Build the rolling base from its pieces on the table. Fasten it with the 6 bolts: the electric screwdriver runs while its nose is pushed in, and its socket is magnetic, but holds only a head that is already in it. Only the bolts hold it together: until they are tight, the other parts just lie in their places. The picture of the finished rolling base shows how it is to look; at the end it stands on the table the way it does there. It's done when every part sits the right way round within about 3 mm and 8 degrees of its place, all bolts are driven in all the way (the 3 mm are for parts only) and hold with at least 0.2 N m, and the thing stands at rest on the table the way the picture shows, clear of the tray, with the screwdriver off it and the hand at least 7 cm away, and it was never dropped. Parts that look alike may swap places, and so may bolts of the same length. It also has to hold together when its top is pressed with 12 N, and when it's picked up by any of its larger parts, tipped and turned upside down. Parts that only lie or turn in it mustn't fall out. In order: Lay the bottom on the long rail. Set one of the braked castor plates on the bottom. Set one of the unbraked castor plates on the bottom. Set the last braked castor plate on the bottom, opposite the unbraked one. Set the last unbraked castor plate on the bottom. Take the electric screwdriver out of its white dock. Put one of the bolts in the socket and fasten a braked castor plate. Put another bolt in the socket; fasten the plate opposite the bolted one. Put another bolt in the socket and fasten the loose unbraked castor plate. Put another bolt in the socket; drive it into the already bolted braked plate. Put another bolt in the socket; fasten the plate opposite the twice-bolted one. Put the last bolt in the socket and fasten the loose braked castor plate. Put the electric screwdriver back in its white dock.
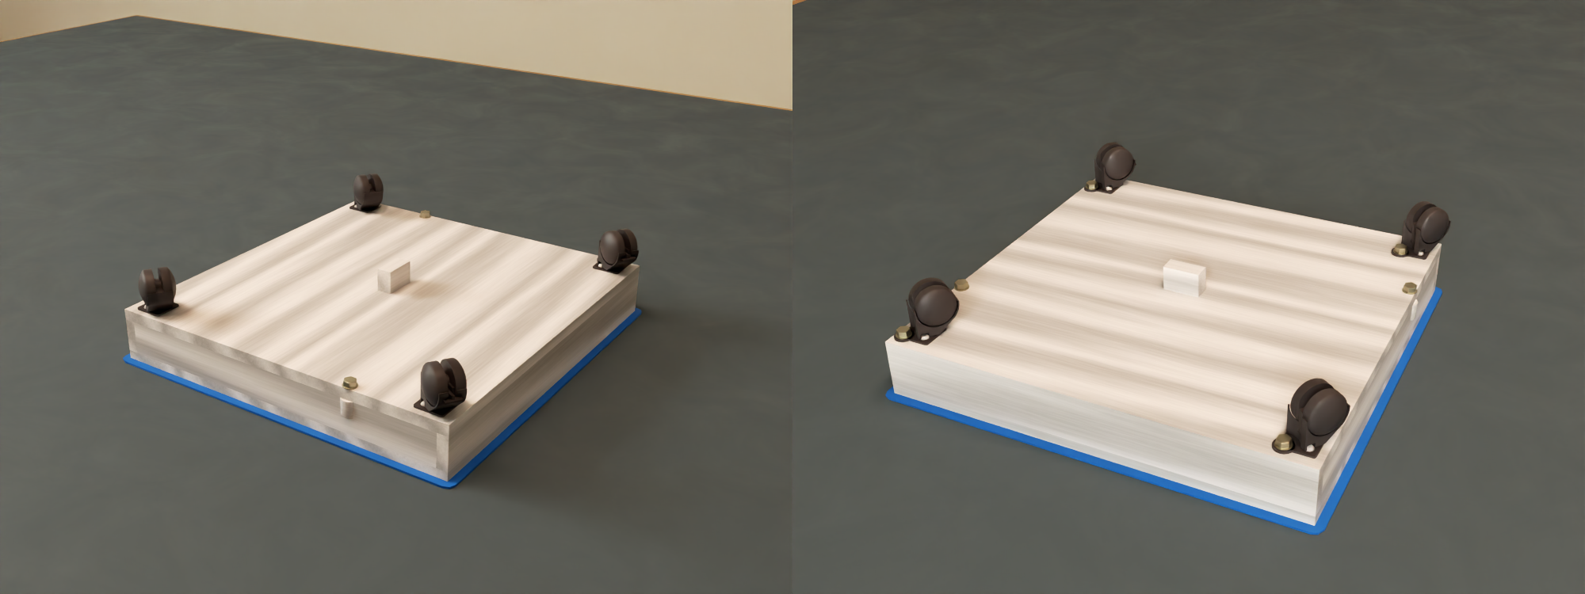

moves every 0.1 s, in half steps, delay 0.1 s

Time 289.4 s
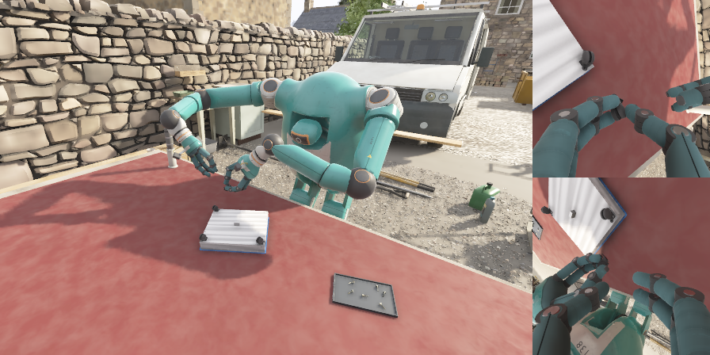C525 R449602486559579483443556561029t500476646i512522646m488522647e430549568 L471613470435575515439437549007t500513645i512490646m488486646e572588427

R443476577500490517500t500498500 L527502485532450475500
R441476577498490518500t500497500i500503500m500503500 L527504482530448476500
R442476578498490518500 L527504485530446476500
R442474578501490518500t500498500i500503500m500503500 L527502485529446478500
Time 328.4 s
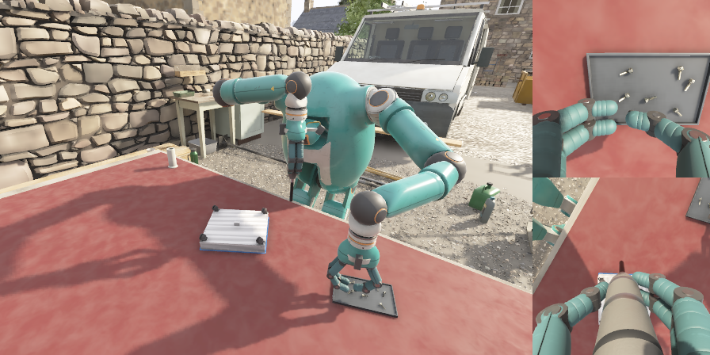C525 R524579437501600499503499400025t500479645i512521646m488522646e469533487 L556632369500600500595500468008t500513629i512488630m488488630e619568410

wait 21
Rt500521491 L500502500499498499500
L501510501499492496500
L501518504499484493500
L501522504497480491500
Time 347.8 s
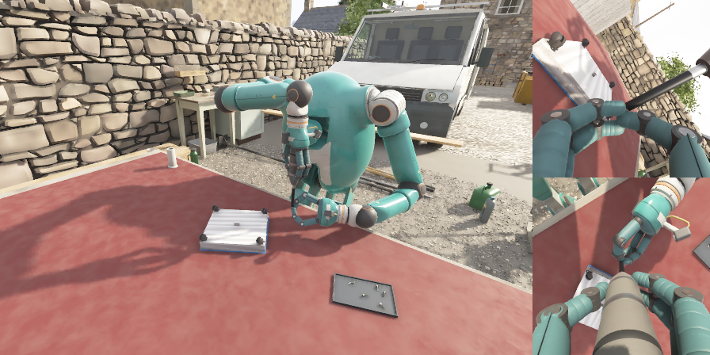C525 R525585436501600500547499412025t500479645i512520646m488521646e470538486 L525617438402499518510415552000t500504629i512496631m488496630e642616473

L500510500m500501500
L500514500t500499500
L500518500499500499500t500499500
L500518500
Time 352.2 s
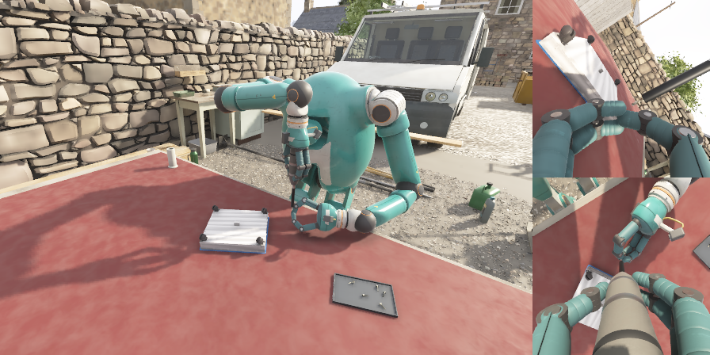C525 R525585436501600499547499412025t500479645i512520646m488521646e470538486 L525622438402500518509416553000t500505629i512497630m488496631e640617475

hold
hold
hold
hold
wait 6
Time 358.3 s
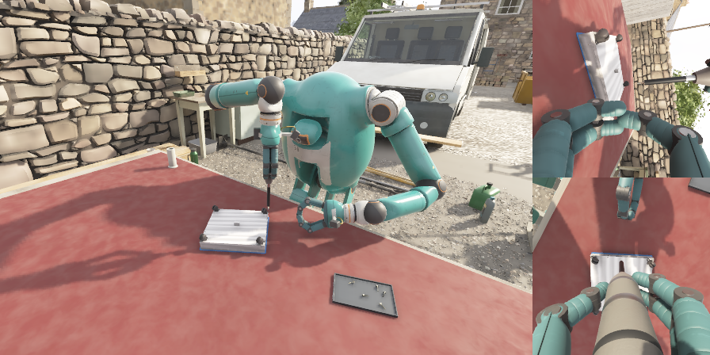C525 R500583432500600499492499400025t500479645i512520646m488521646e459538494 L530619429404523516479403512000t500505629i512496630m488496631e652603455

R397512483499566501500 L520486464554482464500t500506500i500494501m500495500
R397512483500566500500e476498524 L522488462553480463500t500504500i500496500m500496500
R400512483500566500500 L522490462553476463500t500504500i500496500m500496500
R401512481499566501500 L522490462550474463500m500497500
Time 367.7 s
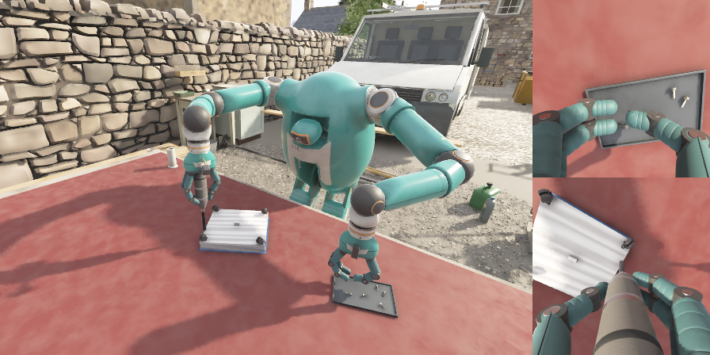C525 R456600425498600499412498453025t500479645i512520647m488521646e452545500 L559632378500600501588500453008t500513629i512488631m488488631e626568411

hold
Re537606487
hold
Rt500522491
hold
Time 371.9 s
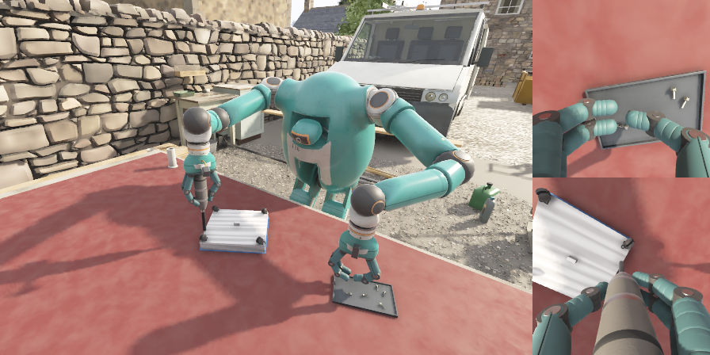C525 R456601425498600498412498453024t500479645i512520646m488521646e457559498 L559632378500600501588500453008t500513629i512488631m488488631e626568411

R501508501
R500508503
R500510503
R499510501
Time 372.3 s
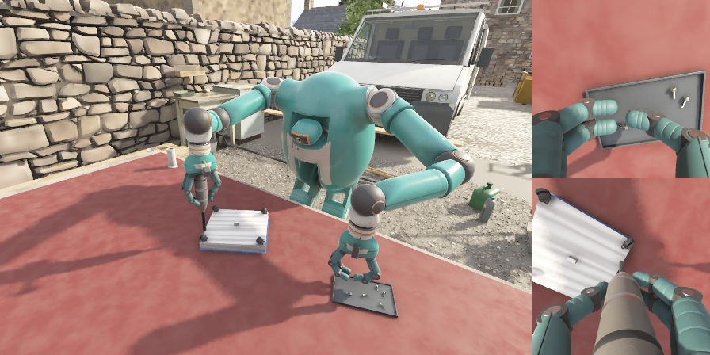C525 R456601425498600498412497453024t500479645i512520646m488521646e457560498 L559632378500600501588500453008t500513629i512488631m488488631e626568411

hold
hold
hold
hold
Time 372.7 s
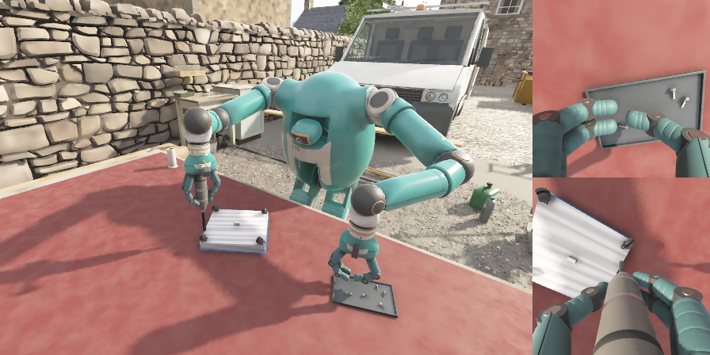C525 R456601425498600498412497453024t500479645i512520646m488521646e457560498 L559632378500600501588500453008t500513629i512488631m488488631e626568411

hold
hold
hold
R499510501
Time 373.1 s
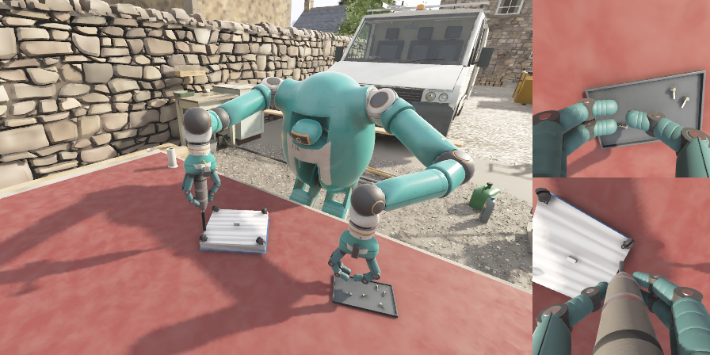C525 R456601425498600498412497453024t500479645i512520646m488521646e457560498 L559632378500600501588500453008t500513629i512488631m488488631e626568411

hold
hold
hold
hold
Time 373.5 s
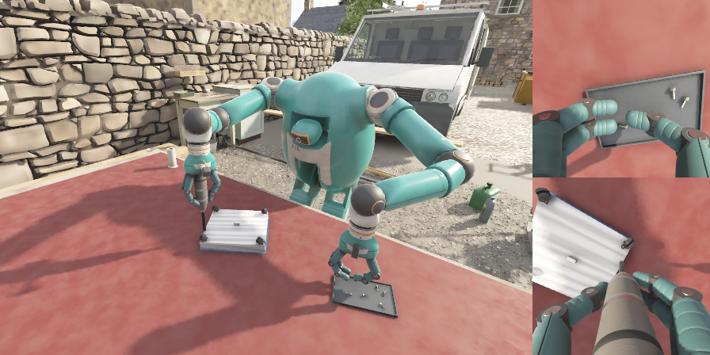C525 R456601425498600498412498453024t500479645i512520646m488521646e457560498 L559632378500600501588500453008t500513629i512488631m488488631e626568411

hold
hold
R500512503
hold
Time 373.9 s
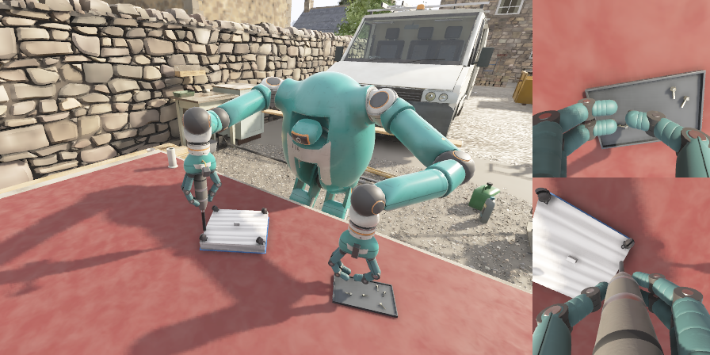C525 R456601425498600498412497453024t500479645i512520646m488521646e457560498 L559632378500600501588500453008t500513629i512488631m488488631e626568411

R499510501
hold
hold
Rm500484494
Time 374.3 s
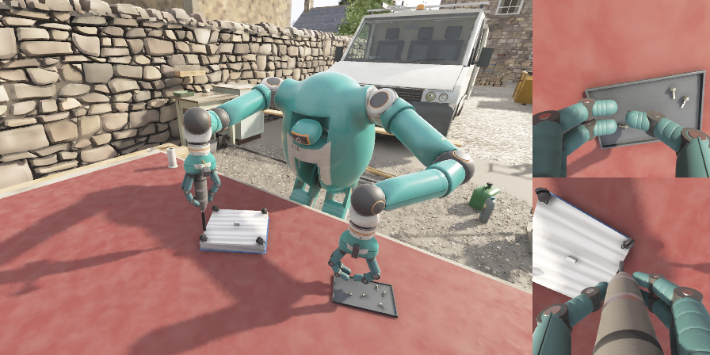C525 R456601425498600498412497453024t500479645i512520646m488521646e457560499 L559632378500600501588500453008t500513629i512488631m488488631e626568411

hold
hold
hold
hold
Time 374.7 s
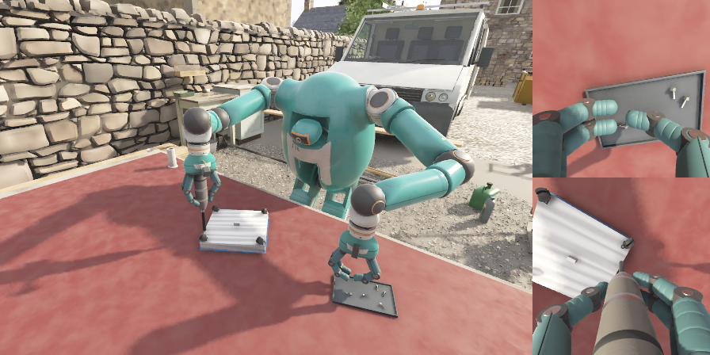C525 R456601425498600498412498453024t500479645i512520646m488521646e457560499 L559632378500600501588500453008t500513629i512488631m488488631e626568411

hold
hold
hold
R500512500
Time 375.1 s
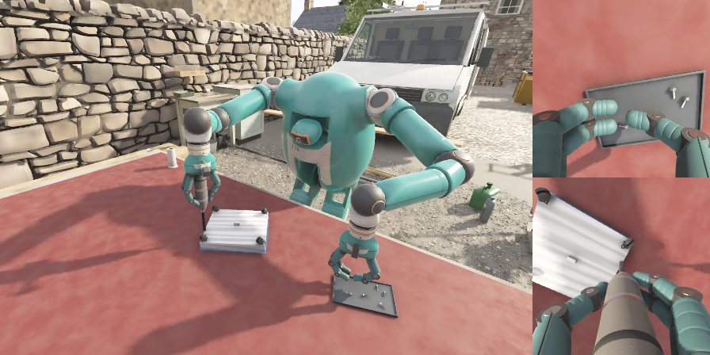C525 R456601425498600498412498453024t500479645i512520646m488521646e457560499 L559632378500600501588500453008t500513629i512488631m488488631e626568411

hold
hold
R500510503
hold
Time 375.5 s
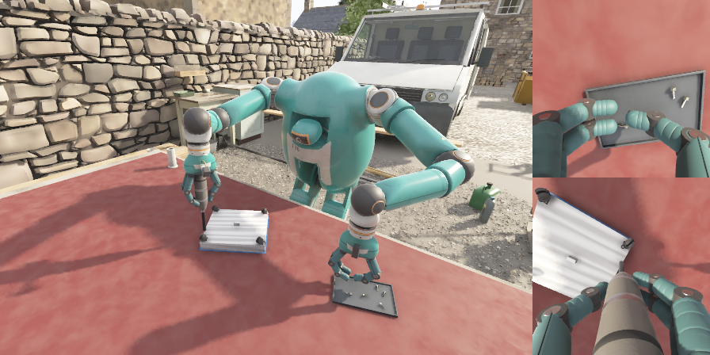C525 R456601425498600498412497453024t500479645i512520647m488521646e457560498 L559632378500600501588500453008t500513629i512488631m488488631e626568411

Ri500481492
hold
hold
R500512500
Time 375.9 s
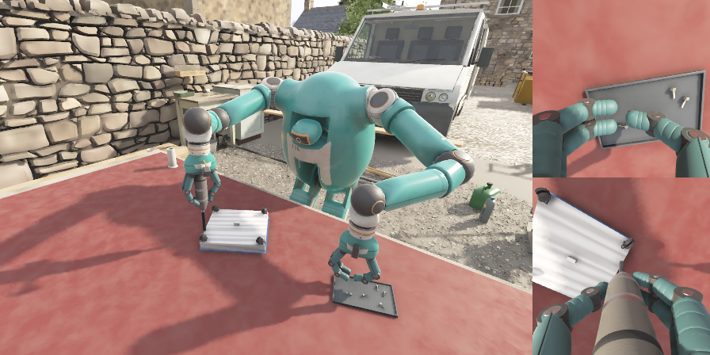C525 R456601425498600498412497453024t500479645i512520646m488521646e457560499 L559632378500600501588500453008t500513629i512488631m488488631e626568411

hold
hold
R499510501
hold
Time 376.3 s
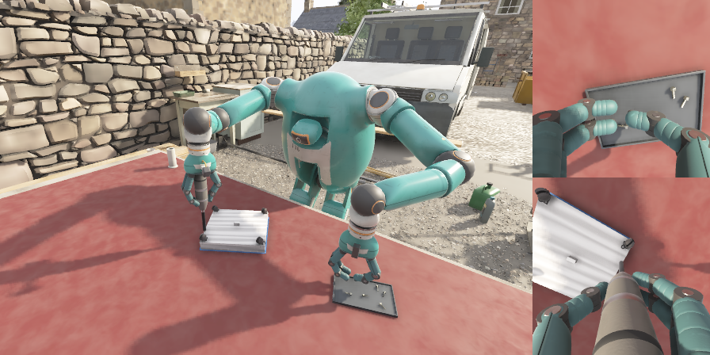C525 R456601425498600498412497453024t500479645i512520646m488521646e457560498 L559632378500600501588500453008t500513629i512488631m488488631e626568411

hold
hold
hold
hold
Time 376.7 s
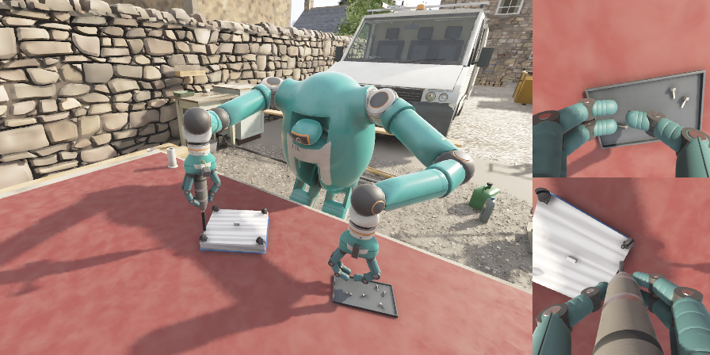C525 R456601425498600498412497453024t500479645i512520646m488521646e457560498 L559632378500600501588500453008t500513629i512488631m488488631e626568411

hold
hold
hold
hold
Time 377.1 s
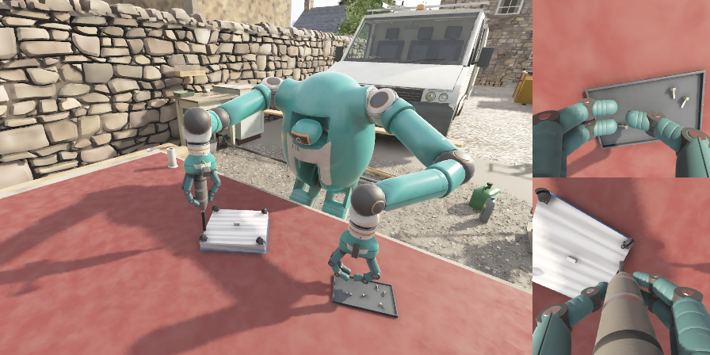C525 R456601425498600498412498453024t500479645i512520646m488521646e457560498 L559632378500600501588500453008t500513629i512488631m488488631e626568411

hold
hold
hold
hold
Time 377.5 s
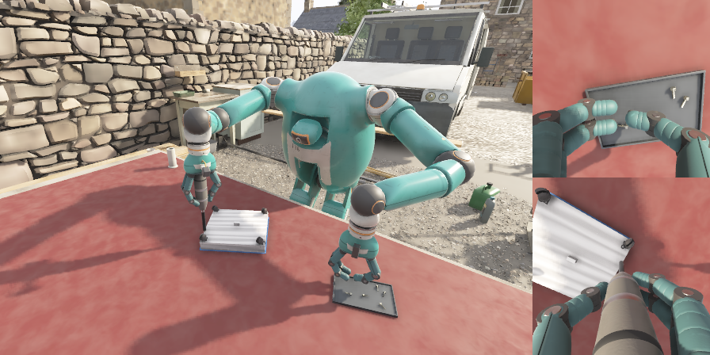C525 R456601425498600498412498453024t500479645i512520646m488521646e457560498 L559632378500600501588500453008t500513629i512488631m488488631e626568411

hold
hold
hold
hold
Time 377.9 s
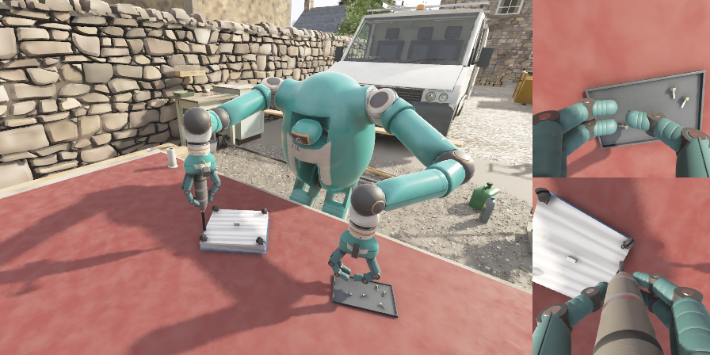C525 R456601425498600498412498453024t500479645i512520646m488521646e457560498 L559632378500600501588500453008t500513629i512488631m488488631e626568411

hold
Ri500482493
hold
hold
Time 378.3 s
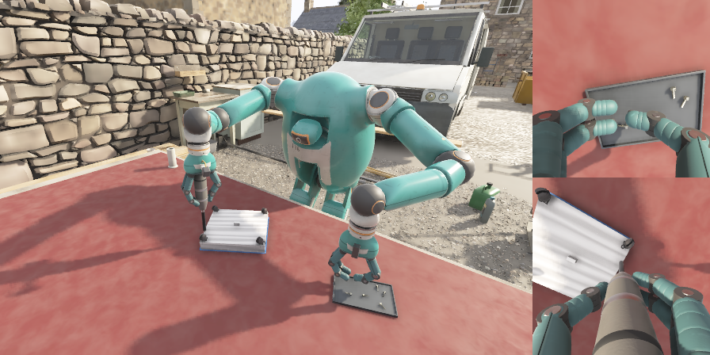C525 R456601425498600498412498453024t500479645i512520646m488521646e457560498 L559632378500600501588500453008t500513629i512488631m488488631e626568411

hold
hold
hold
hold
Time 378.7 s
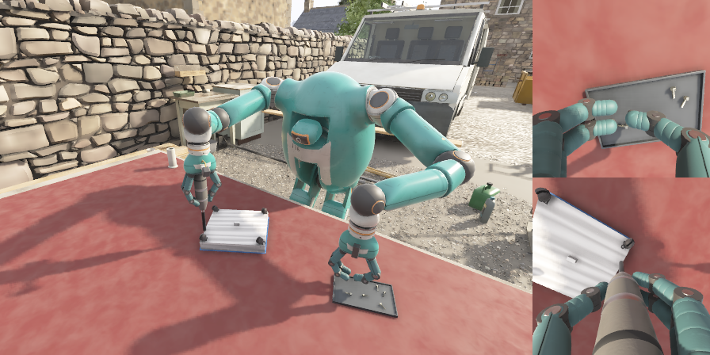C525 R456601425498600498412498453024t500479645i512520646m488521646e457560498 L559632378500600501588500453008t500513629i512488631m488488631e626568411

hold
hold
R501506501
R501502501
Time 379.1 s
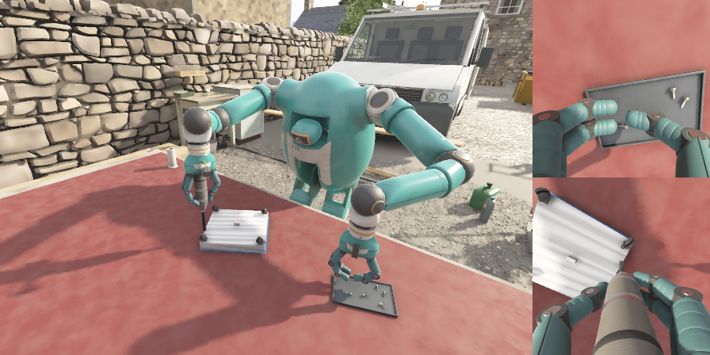C525 R456601425498600498412497453024t500479645i512521646m488521646e457560498 L559632378500600501588500453008t500513629i512488631m488488631e626568411

R499500501
R499502501
hold
R500504500
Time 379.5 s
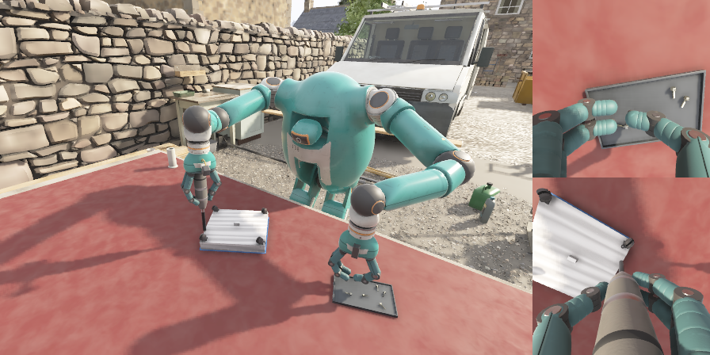C525 R456600425498600499412498453024t500479645i512520646m488521646e457559498 L559632378500600501588500453008t500513629i512488631m488488631e626568411

hold
hold
hold
hold
Rt500522490
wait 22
R500502503
hold
R501502504
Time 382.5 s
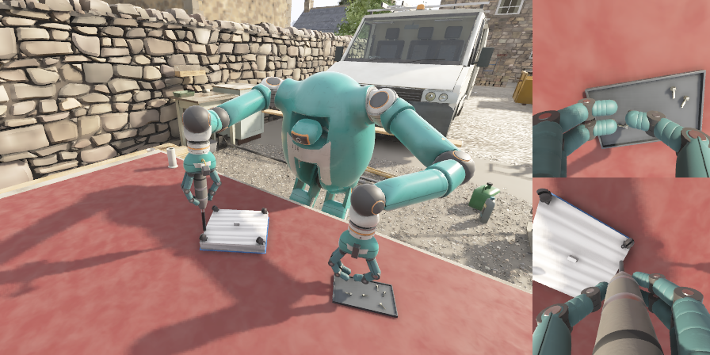C525 R456600425498600499412498453024t500479645i512521646m488521646e457559498 L559632378500600501588500453008t500513629i512488631m488488631e626568411

hold
R500500503
hold
hold
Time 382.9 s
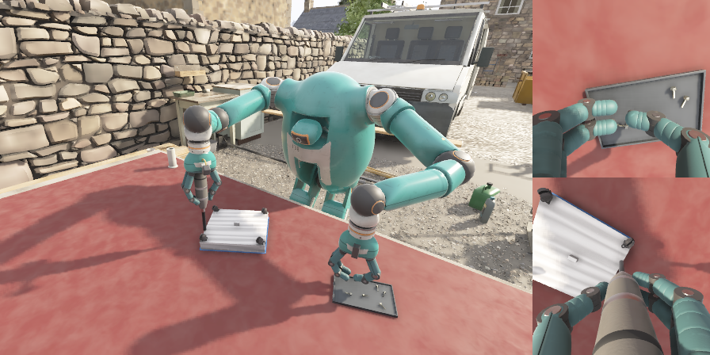C525 R456600425498600498412498453024t500479645i512521646m488521646e457560499 L559632378500600501588500453008t500513629i512488631m488488631e626568411

R499500499
R500498497
R503498497
R503500500
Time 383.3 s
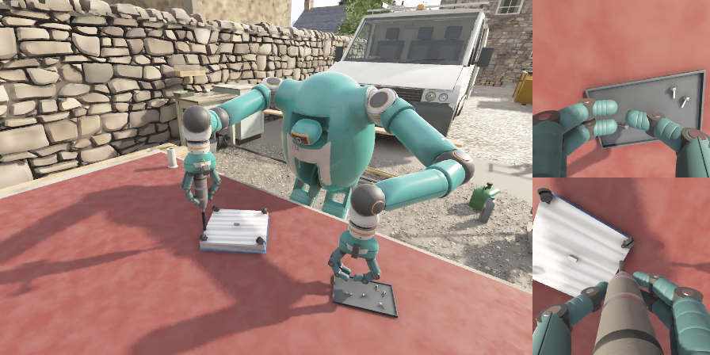C525 R456600425498600499412498453024t500479645i512521646m488521646e457559498 L559632378500600501588500453008t500513629i512488631m488488631e626568411

hold
hold
hold
R499500501
hold
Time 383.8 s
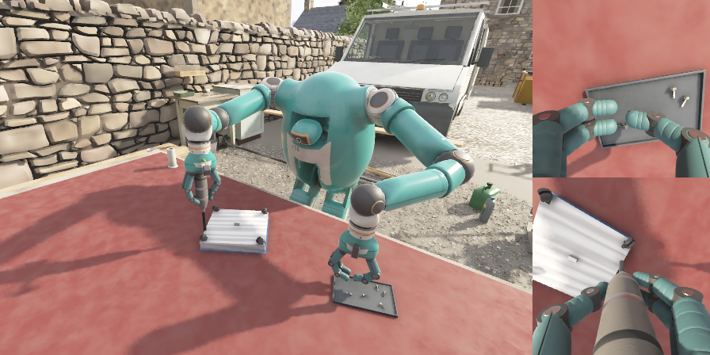C525 R456600425498600499412498453024t500479645i512521646m488521646e457559499 L559632378500600501588500453008t500513629i512488631m488488631e626568411

hold
hold
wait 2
Re524530491
hold
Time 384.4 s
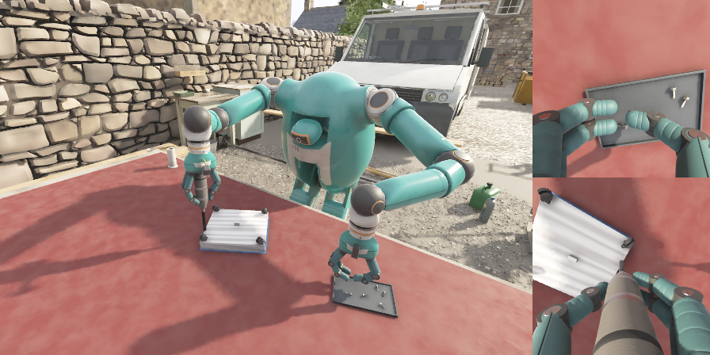C525 R456600425498600499412498453024t500479645i512521646m488521646e459562498 L559632378500600501588500453008t500513629i512488631m488488631e626568411

R503504500
R500506500
R500508500
R503508500
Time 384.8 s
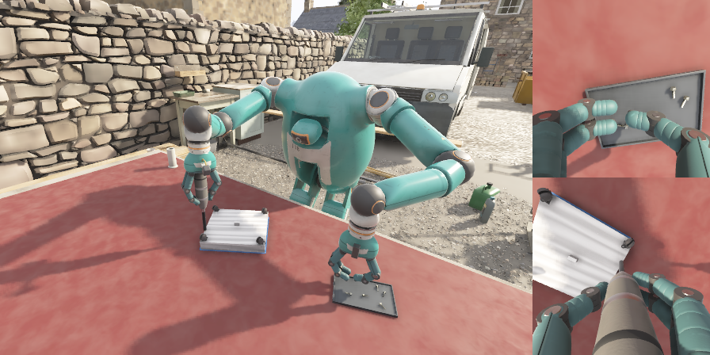C525 R456601425498600499412498453024t500479645i512521646m488521646e460563498 L559632378500600501588500453008t500513629i512488631m488488631e626568411

R503508500
R501508501
R500508503
hold
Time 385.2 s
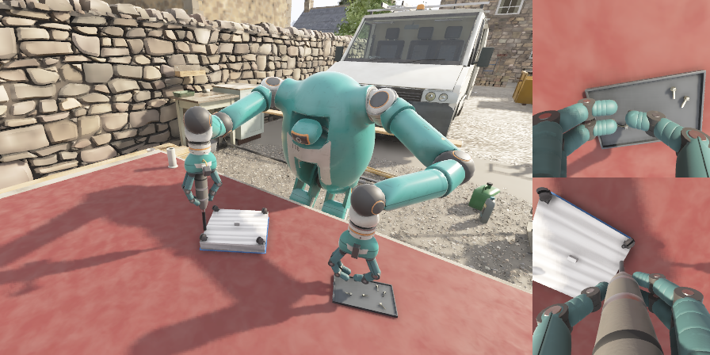C525 R456601425498600498412497453024t500479645i512521646m488521646e460564498 L559632378500600501588500453008t500513629i512488631m488488631e626568411

R499510501
hold
R500508500
R501508499
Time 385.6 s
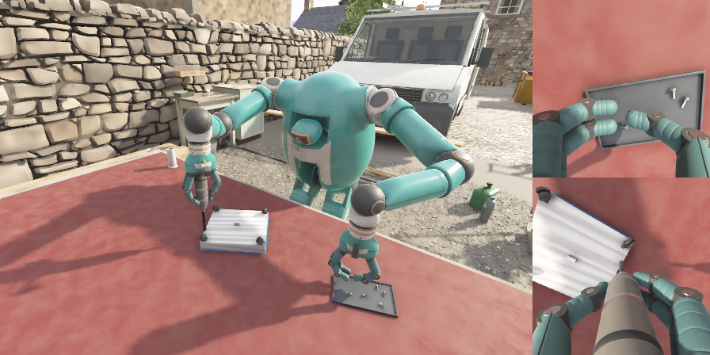C525 R456601425498600498412497453024t500479645i512521646m488521646e460564498 L559632378500600501588500453008t500513629i512488631m488488631e626568411

hold
R501510501
hold
R500508503
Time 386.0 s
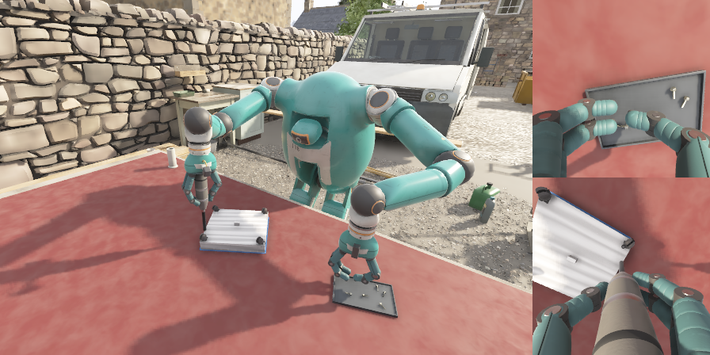C525 R456601425498600499412497453024t500479645i512521646m488521646e460564498 L559632378500600501588500453008t500513629i512488631m488488631e626568411

R500508503
R499510501
Ri500481493
R500510500
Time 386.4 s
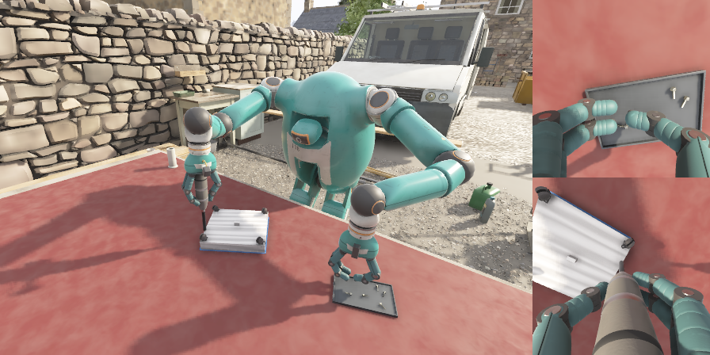C525 R456601425498600498412497453024t500479645i512521646m488521646e460564498 L559632378500600501588500453008t500513629i512488631m488488631e626568411

hold
hold
hold
hold
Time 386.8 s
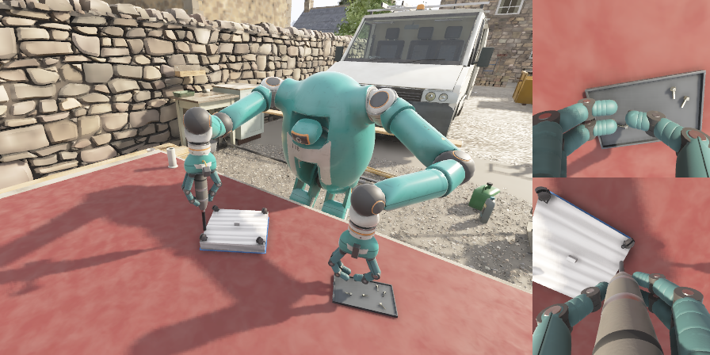C525 R456601425498600498412497453024t500479645i512521646m488521646e460564498 L559632378500600501588500453008t500513629i512488631m488488631e626568411

hold
hold
hold
hold
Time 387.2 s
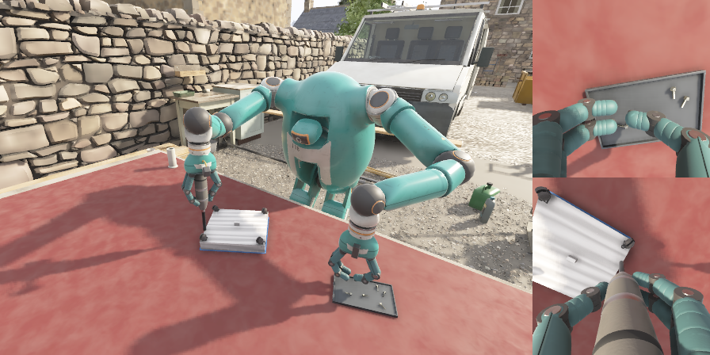C525 R456601425498600498412497453024t500479645i512521646m488521646e460564498 L559632378500600501588500453008t500513629i512488631m488488631e626568411

hold
hold
hold
R500510500
